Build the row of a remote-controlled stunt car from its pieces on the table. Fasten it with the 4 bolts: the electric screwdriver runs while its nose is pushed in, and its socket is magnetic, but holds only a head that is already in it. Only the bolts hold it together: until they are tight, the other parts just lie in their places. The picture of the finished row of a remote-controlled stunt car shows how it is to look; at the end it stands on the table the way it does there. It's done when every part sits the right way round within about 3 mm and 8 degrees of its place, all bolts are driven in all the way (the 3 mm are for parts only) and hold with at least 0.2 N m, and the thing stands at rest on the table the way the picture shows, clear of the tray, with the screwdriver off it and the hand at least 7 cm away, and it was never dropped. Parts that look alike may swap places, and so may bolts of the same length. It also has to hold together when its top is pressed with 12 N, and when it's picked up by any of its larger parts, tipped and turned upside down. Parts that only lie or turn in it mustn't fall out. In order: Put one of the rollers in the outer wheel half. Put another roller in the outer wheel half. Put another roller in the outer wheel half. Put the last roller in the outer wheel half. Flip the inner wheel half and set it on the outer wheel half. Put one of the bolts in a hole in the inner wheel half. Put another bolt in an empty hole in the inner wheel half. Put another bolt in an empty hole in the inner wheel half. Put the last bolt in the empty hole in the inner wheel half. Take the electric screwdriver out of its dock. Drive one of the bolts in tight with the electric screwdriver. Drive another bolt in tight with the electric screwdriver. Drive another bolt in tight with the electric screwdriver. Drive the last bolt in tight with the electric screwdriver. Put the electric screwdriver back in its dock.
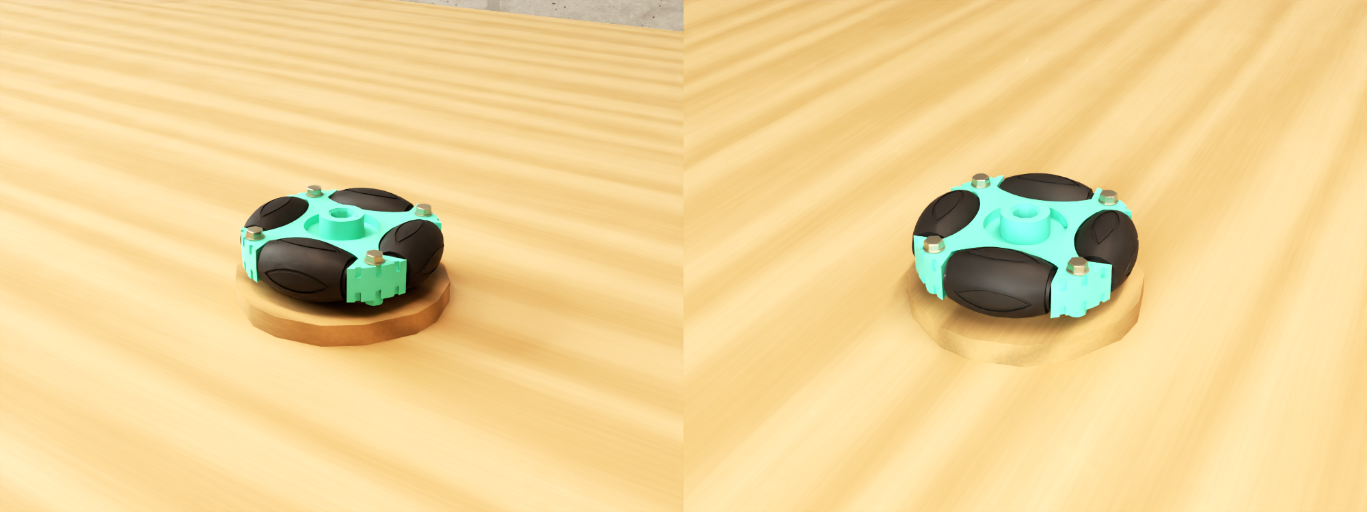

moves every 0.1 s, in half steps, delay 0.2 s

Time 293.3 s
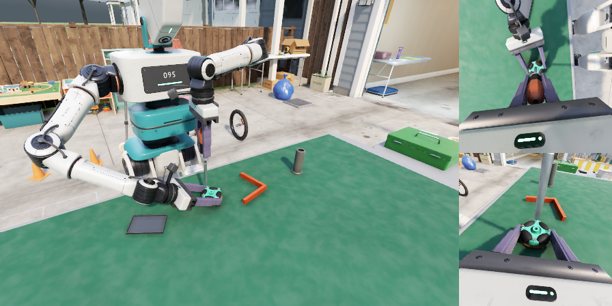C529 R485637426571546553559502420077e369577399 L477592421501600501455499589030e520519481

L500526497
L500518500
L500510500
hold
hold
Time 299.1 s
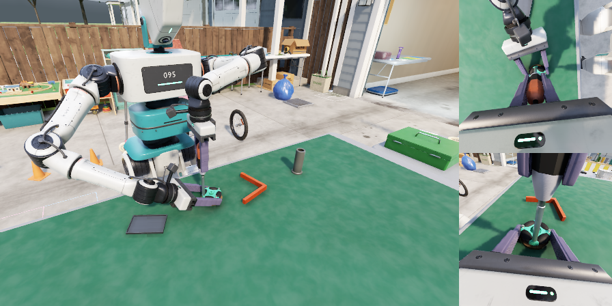C529 R485637426571546553559502419077e369577399 L477603420501600501455500589030e520524479

hold
hold
hold
hold
hold
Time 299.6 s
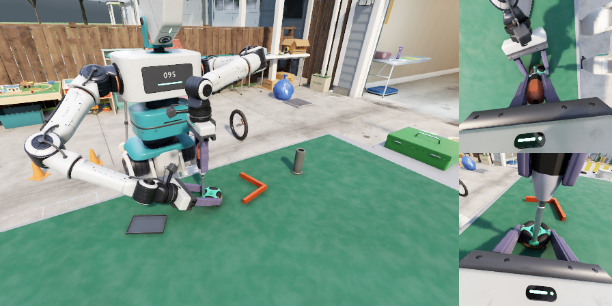C529 R485637426571546553559502419077e369577399 L477603420501600501455500589030e520524479

hold
hold
hold
hold
hold
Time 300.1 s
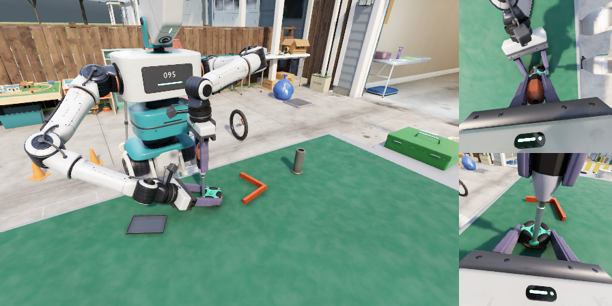C529 R485637426571546553559502419077e369577399 L477603420501600501455500589030e520524479

hold
hold
hold
hold
hold
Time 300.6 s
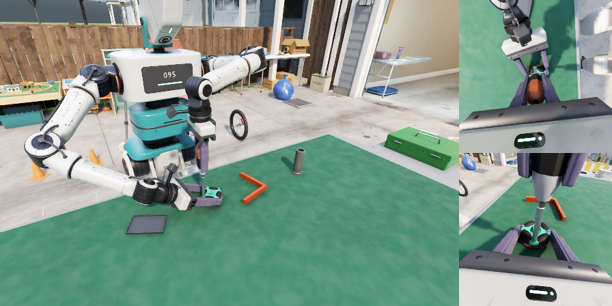C529 R485637426571546553559502419077e369577399 L477603420501600501455500589030e520524479

hold
hold
hold
hold
hold
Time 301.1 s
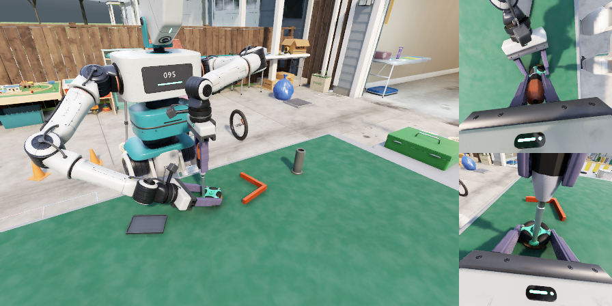C529 R485637426571546553559502419077e369577399 L477603420501600501455500589030e520524479

hold
hold
hold
hold
hold
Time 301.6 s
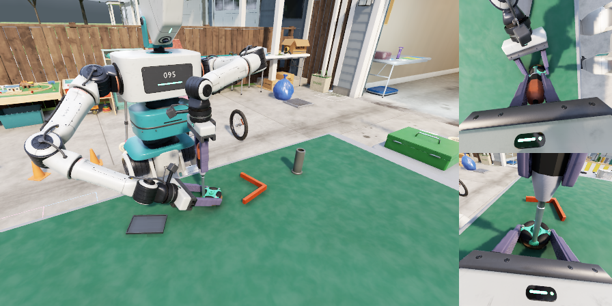C529 R485637426571546553559502420077e369577399 L477603420501600501455500589030e520524479

L500508500
L500510500
L500512500
hold
hold
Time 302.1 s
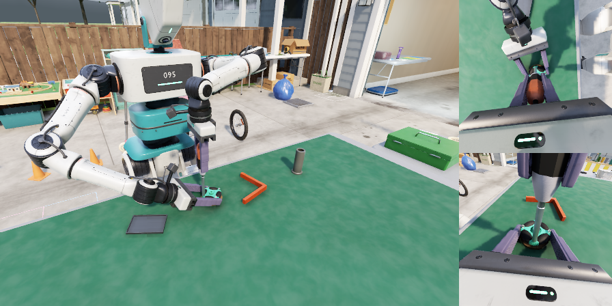C529 R485637426571546553559502419077e369577399 L477603420501600501455500589030e520524479

hold
hold
hold
L502510501
hold
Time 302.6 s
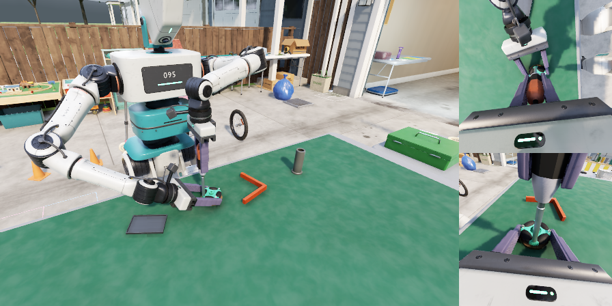C529 R485637426571546553559502419077e369577399 L477603420501600501455500589030e520524479

hold
hold
L500510500
hold
hold
